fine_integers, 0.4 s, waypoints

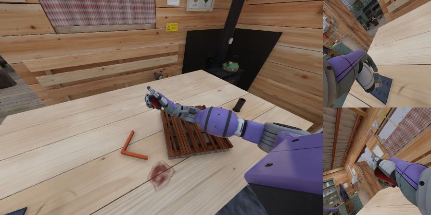R 516 -130 221, 5 100 -4, 86 -2 51, 0, tips 67 94 79, 21 46 85, 5 41 79, -11 38 72. L 426 353 115, 1 5 -100, -80 -59 -4, 0, tips 18 -36 106, 19 -58 107, 7 -43 73, -10 -40 64. Base. Head -28 41. Camera 176 -39 512, 67 -35 -65, -46 -89 0
51607,-12982,22145,-9733,-16215,-15942,0,6737,9445,7862,2133,4575,8474,495,4085,7886,-1149,3786,7160,42564,35337,11499,-27631,13953,141,0,1761,-3589,10564,1868,-5822,10685,665,-4304,7262,-1017,-3988,6409,0,0,0,-4829,7125

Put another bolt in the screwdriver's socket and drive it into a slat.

44597,-6099,19548,-7972,-20361,-15175,0,6355,9624,7937,2133,4394,7759,556,4258,7136,-1148,3930,6462,39637,42597,10255,-30124,6202,116,166,1738,-3400,10658,1852,-5925,10781,615,-4354,7376,-1018,-3991,6524,-13,0,0,-4820,7127
